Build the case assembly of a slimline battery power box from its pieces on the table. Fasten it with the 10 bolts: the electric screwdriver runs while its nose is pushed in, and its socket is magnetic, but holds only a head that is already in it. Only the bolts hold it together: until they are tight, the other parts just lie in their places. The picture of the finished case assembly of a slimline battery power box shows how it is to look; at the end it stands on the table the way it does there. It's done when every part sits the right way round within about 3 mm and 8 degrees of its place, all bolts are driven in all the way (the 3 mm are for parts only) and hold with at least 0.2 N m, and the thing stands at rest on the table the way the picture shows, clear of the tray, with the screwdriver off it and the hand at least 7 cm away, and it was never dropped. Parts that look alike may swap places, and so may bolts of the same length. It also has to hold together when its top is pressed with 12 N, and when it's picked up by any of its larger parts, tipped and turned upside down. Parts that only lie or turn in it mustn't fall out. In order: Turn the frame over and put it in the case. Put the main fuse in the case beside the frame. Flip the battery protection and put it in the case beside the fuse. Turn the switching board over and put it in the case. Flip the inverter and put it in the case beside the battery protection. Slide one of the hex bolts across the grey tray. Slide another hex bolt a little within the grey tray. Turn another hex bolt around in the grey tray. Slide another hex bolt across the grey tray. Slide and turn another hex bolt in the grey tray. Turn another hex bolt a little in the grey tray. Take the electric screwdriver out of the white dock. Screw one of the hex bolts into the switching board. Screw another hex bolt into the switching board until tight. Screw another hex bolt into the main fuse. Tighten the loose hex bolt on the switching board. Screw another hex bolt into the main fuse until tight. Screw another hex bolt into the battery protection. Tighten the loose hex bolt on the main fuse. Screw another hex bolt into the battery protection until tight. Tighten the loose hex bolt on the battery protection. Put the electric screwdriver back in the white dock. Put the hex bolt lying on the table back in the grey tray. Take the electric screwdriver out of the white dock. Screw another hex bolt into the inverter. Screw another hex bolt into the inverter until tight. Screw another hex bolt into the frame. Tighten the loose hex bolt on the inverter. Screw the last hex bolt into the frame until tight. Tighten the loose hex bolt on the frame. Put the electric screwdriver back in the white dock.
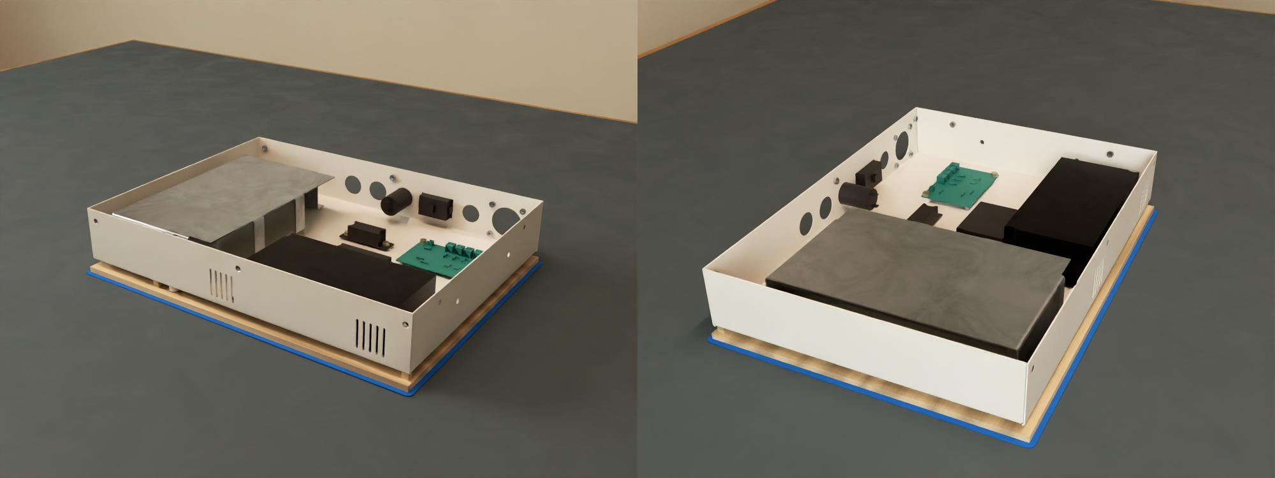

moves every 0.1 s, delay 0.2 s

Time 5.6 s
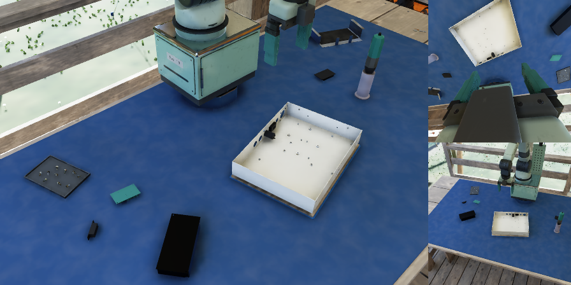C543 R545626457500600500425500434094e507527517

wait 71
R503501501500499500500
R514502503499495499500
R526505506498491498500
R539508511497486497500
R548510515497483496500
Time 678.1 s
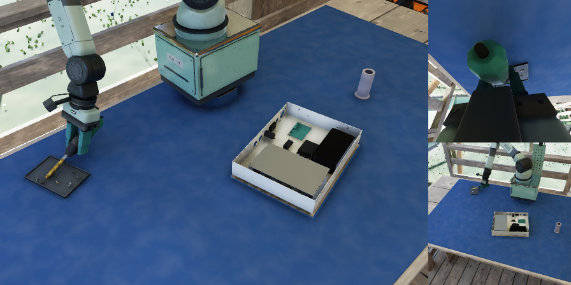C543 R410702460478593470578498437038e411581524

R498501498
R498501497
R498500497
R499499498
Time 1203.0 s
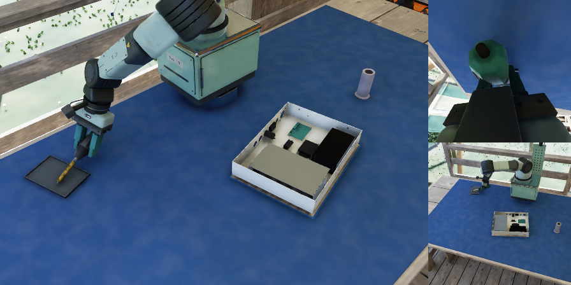C543 R416702459466592478586520453038e492594447

hold
hold
hold
hold
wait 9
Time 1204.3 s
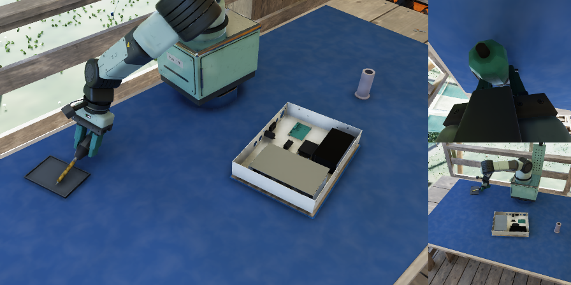C543 R416702459466592478586520453038e492594447

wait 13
R500496500
R502487499500501499500
R505475497500501498500
R510462492500501497500
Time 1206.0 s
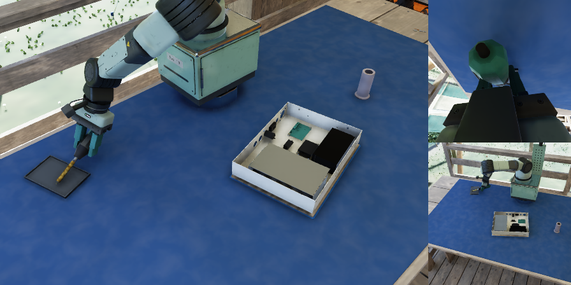C543 R417700459467592478586519452038e492592447

R516457487499501496500e510448522
R526462479499501494500
R534472473500501494500
R541484469501501494500
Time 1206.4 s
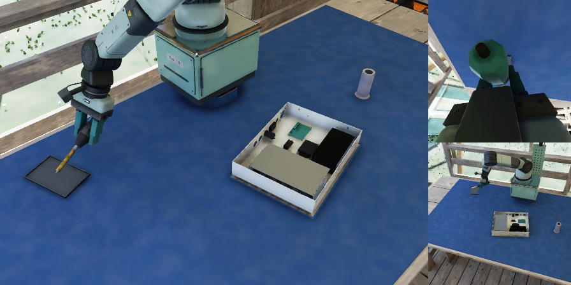C543 R424684453472593477586514451038e496571456

R546491469502501494500e524480516
R549494469502500494500
R549494471502500494500
R551495473503500494500
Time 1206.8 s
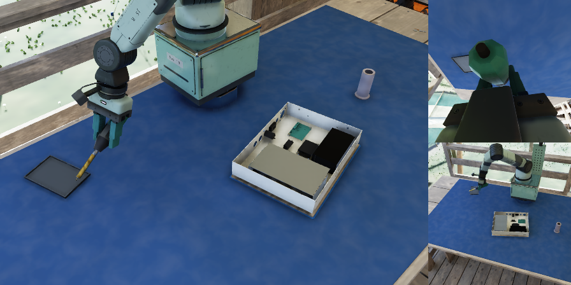C543 R442679440480596480586508450038e506561463

R552496476504501494500
R552495479504501494500
R551494482504500494500e536507508
R552493484505500493500
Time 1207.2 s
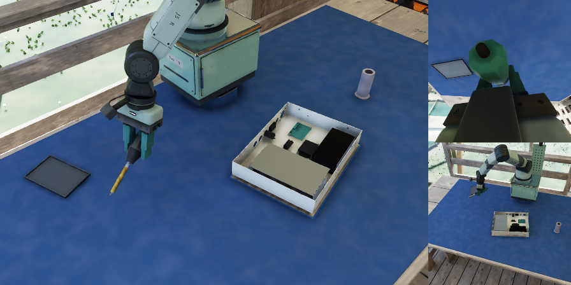C543 R464677430488598485586503450038e520561467

R552492486506500493500
R553491487507500493500
R554492488507500493500
R554492491508500493500
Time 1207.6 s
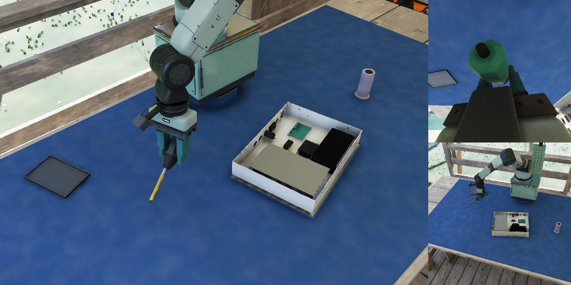C543 R486674424498600493586499450038e534564471

R555491493508500493500
R555491495509500493500
R556491497510499492500
R555490499510500492500
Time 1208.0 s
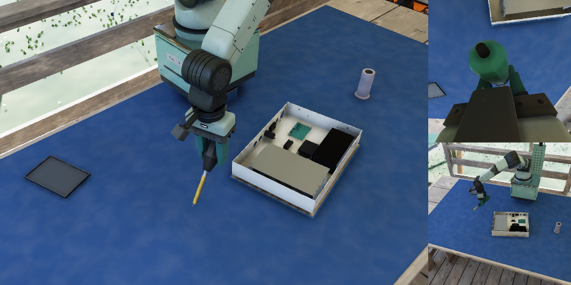C543 R510671420507600506586496449038e541566474

R556489501511500492500
R556489503512500492500
R554490505513500491500
R554490508514500491500
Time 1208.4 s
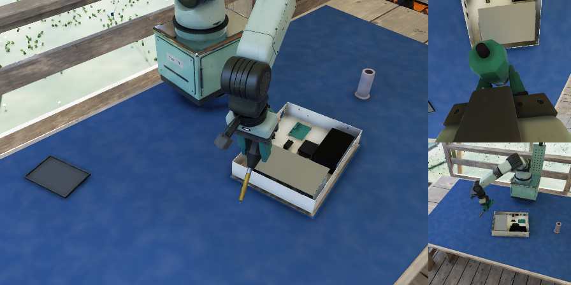C543 R534667421518596522586495449038e545569475

R552491510515500491500
R552491513516501491500
R550491514516502491500
R547494514516501491500
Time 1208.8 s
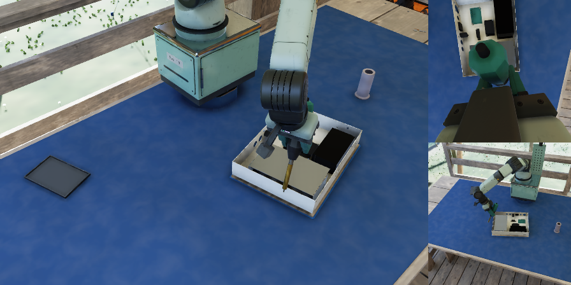C543 R556663425530586542585496448038e546574472

R542498514516501491500
R531503510514501493500
R521508506511502494500
R511512502
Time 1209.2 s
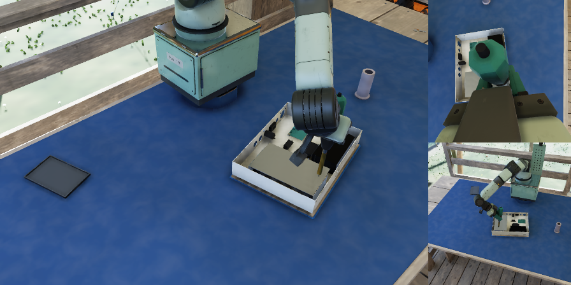C543 R574662431539571559584499446038e547582468

R504514500502501498500
R500508499
hold
hold
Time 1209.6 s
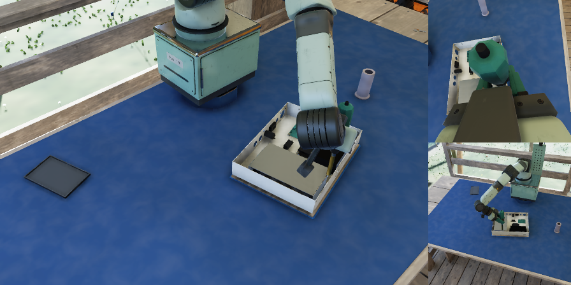C543 R576667431542566562583499445038e546587465

hold
hold
hold
hold
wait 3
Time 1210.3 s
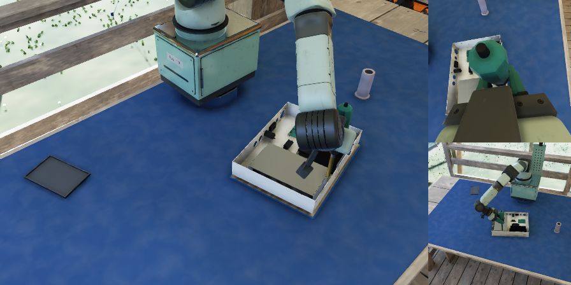C543 R576667431542566562583499445038e546587465

hold
hold
hold
hold
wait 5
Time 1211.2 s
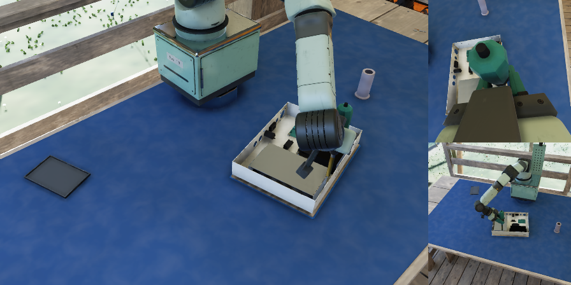C543 R576667431542566562583499445038e546587465

hold
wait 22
R500500500
R500502500
R500504500
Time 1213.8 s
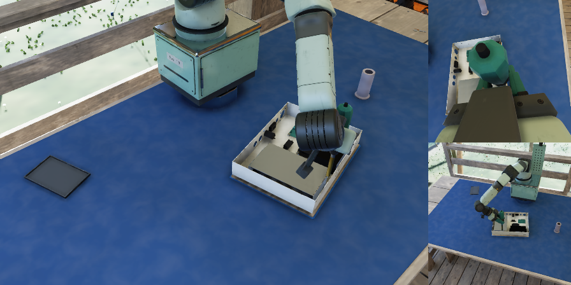C543 R576667431542566562583499445038e546587465

R501504500
R501505499
R501505499
R500505499
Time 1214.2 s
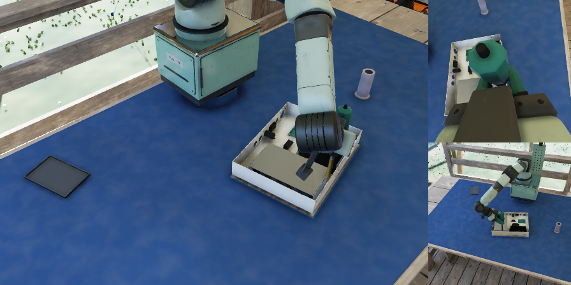C543 R577669431542566562583499445038e547589465

R500504500
R499504500
R500505500
R500505500
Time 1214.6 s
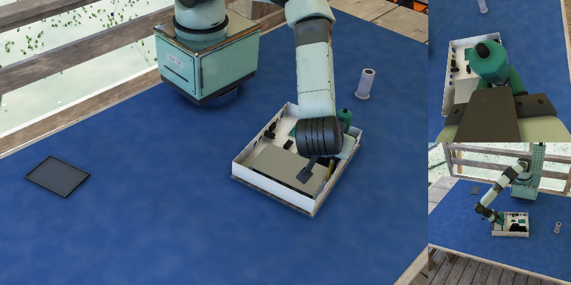C543 R577672431542566562583499445038e547590464

R500505500
R500505500
R500505500
R500504500
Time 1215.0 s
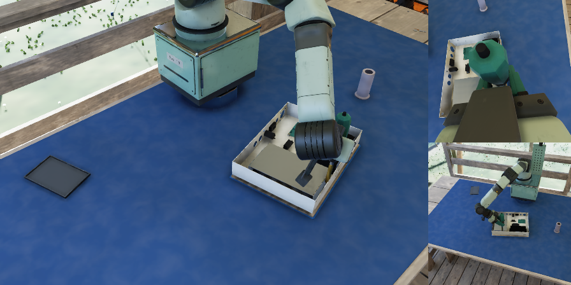C543 R577674431542566562583499445038e547592464

R500504499
R500504499
R500503500
hold
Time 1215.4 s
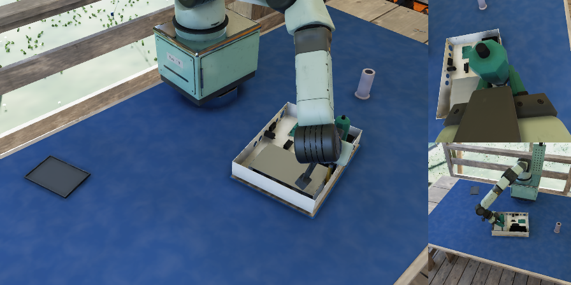C543 R577676431542566562583499445038e547594464

hold
hold
hold
hold
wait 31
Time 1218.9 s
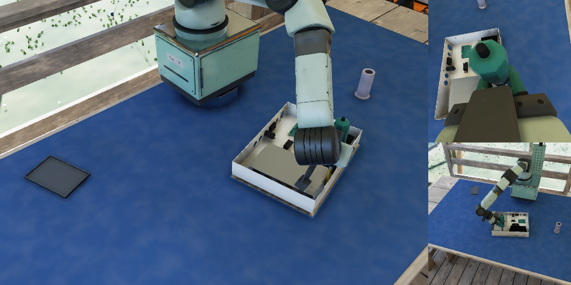C543 R577677431542566562583499445038e547594464

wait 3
R501499500
hold
R501500501
R500501500
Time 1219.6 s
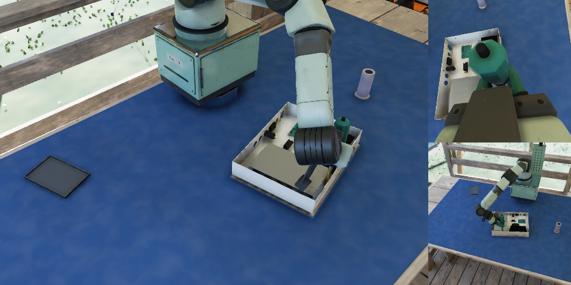C543 R577677431542566562583499445038e547594464

R500501500
R500501500
R500501500
hold
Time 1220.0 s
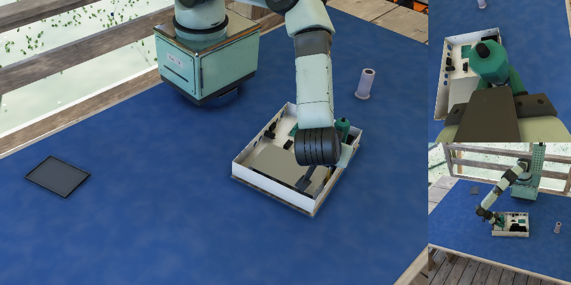C543 R577678432542566562583499445038e547594464

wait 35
R500500500
R500499500
R500498500
R500497499
hold
R500499499
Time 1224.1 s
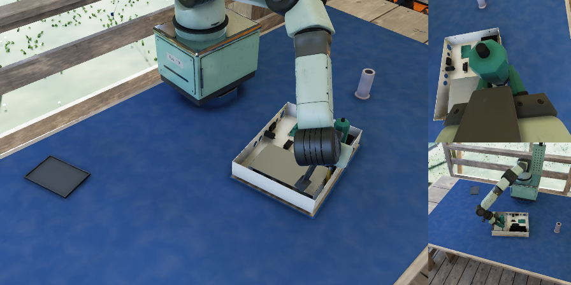C543 R577678432542566562583499445038e547594464

R500500499
R500501499
R500501499
hold
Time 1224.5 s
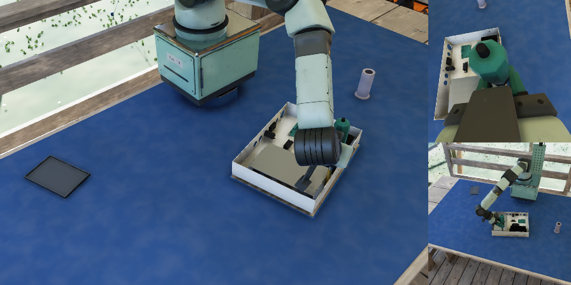C543 R577678431542566562583499445038e547595463

hold
R501499500
hold
hold
hold
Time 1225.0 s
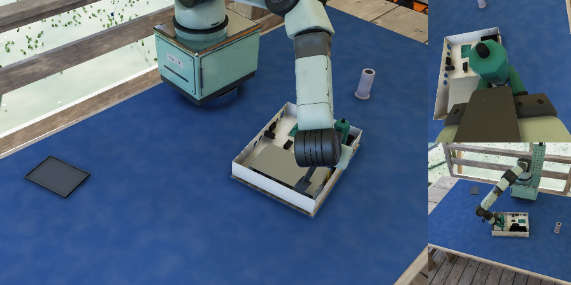C543 R577678431542566562583499445038e547595463

R500499499
hold
R500500499
R500501499
R500501499
R500501499
hold
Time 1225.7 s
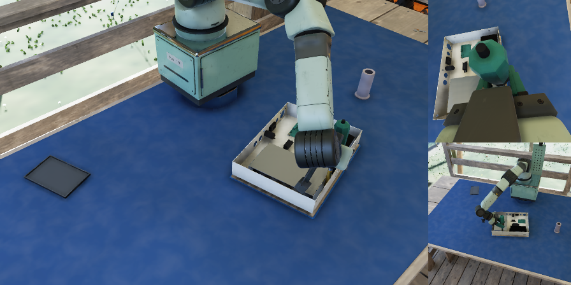C543 R577679431542566562583499445038e547595463

hold
hold
hold
hold
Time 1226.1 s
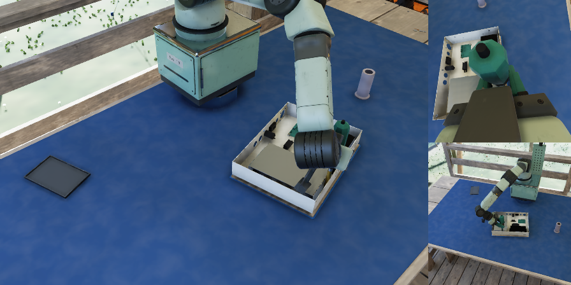C543 R577679431542566562583499445038e547596463

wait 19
R500501500
R500502500
R500503500
R500504500
hold
R500503501
hold
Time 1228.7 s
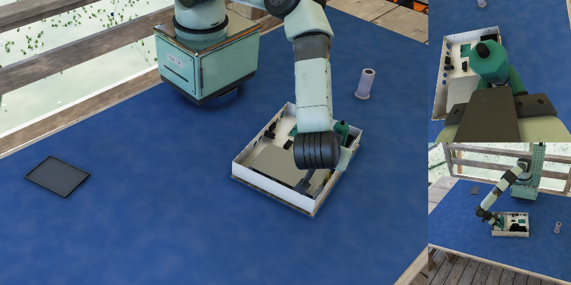C543 R577679431542566562583499445038e547596463

hold
hold
hold
hold
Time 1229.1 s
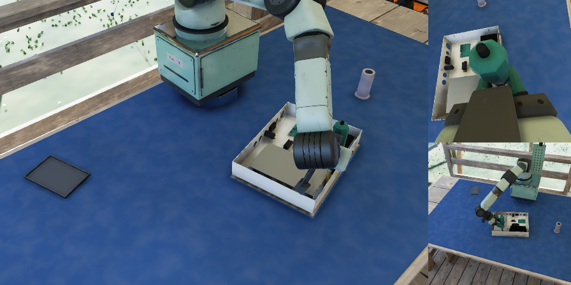C543 R577680431542566562583499445038e547596463

hold
hold
hold
hold
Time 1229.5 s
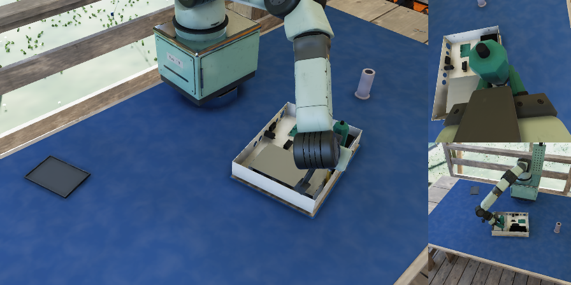C543 R577680431542566562583499445038e547596463

hold
hold
hold
hold
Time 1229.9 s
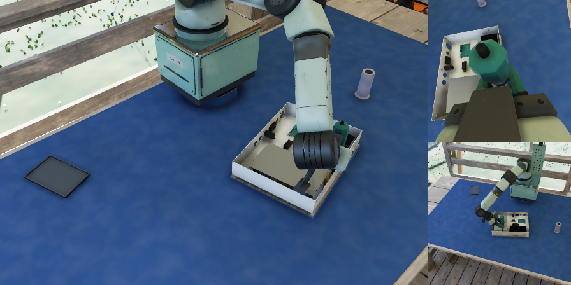C543 R577680431542566562583499445038e547596463

hold
hold
hold
hold
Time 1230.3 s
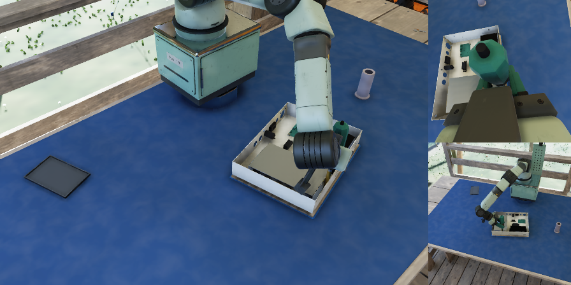C543 R577680431542566562583499445038e547596463

hold
hold
hold
hold
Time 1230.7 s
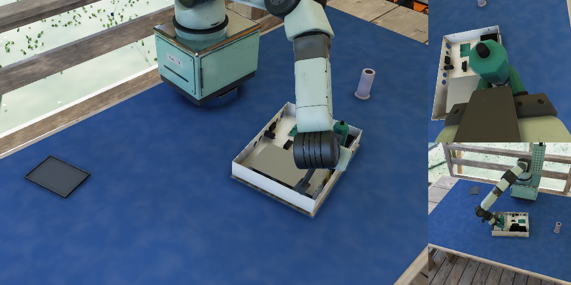C543 R577680431542566562583499445038e547596463

R500503500
hold
R500503501
hold
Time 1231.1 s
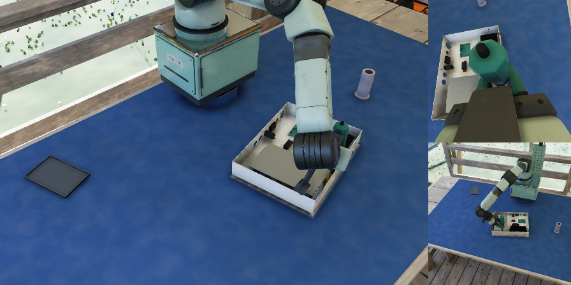C543 R577680431542566562583499445038e547596463

hold
hold
R500502500
hold
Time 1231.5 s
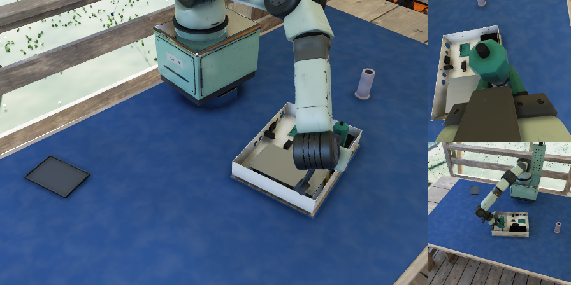C543 R577680431542566562583499445038e547596463

hold
R501502501
hold
hold
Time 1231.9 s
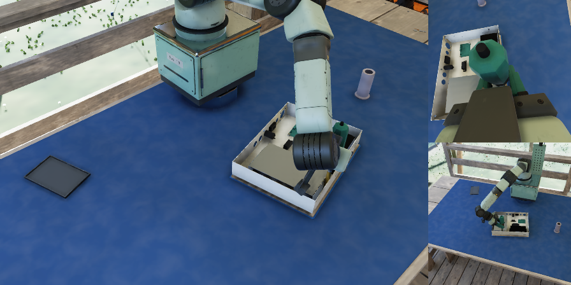C543 R577680431542566562583499445038e547596463

R500503500
hold
hold
R501502501
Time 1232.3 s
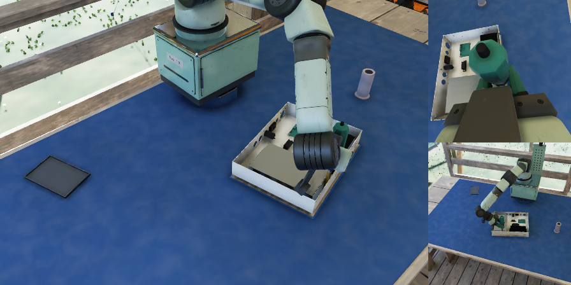C543 R577680431542566562583499445038e547597463

hold
hold
hold
hold
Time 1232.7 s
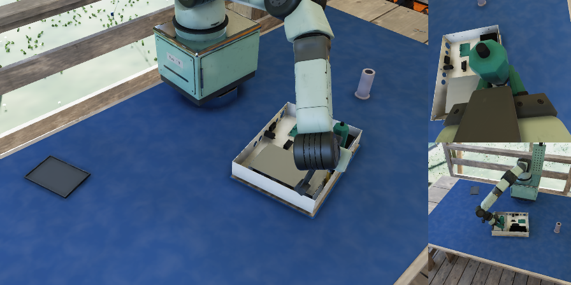C543 R577680431542566562584499445038e547596463

R501503500
hold
hold
hold
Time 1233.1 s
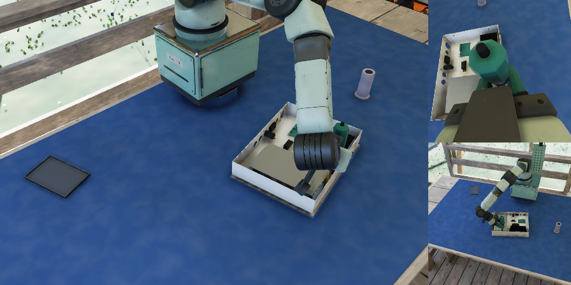C543 R577681431542566562583499445038e547597463

hold
hold
hold
hold
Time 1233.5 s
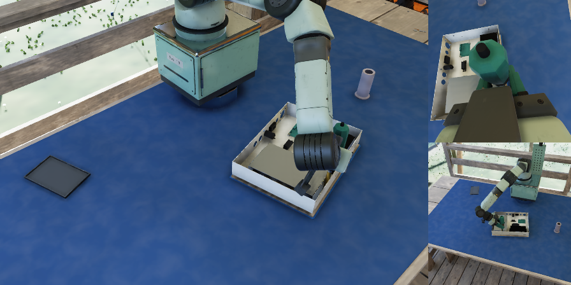C543 R577681431542566562583499445038e547597463

R500500501
R499498501
R499495501
R500492500
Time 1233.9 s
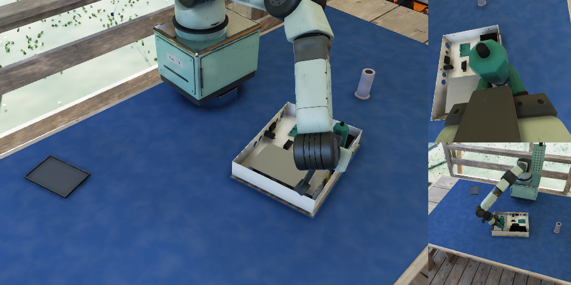C543 R577680431542566562583499445038e547596463

R500489500
R500488500
R500493500
hold
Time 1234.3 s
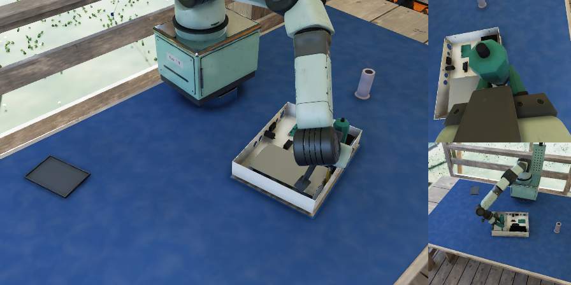C543 R577677431542566562583499445038e547594464

hold
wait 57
R500496500
R499490501
R499486501
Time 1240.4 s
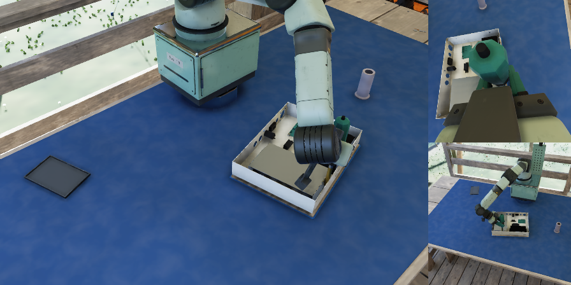C543 R577676431542566562583499445038e547593464

R499485501
R499485501
R499485500
R497487500501501500500
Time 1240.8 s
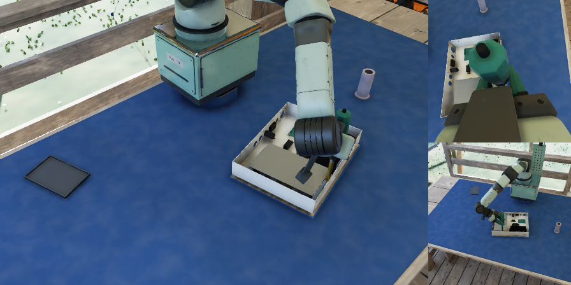C543 R576670432542566562583498445038e547589465

R491488502501505500500
R480491504500510500500e497481506
R469495506500514500500
R460498507500517500500
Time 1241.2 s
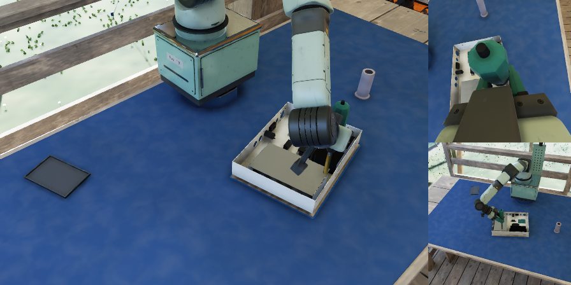C543 R572666433546566559579499439038e546583467

R456499508500518500500
R455499510500519500500
R457499512500519500500
R457500515500519500500
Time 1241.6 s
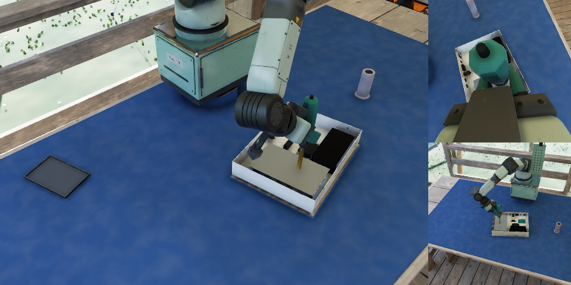C543 R555665436561566544560499420038e539573468

R458501516500519500500
R462502515501518500500e485490499
R464503514501517500500
R471510511500514501500
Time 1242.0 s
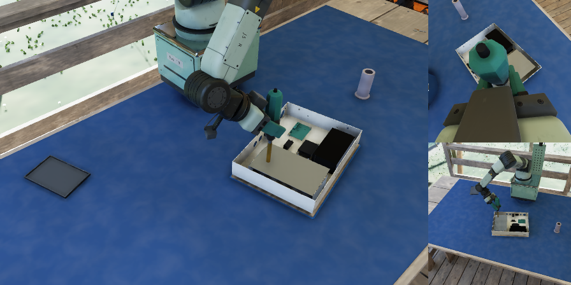C543 R537666443571566525535498406038e532566468

R484520506500509501500
R494526502500505500500
R499522500
R500514500
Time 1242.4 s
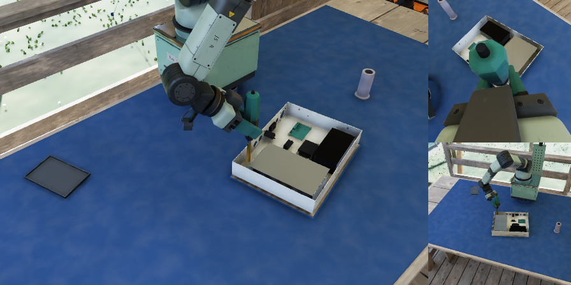C543 R529674446574566514520499402038e528570464

R500506500
hold
hold
hold
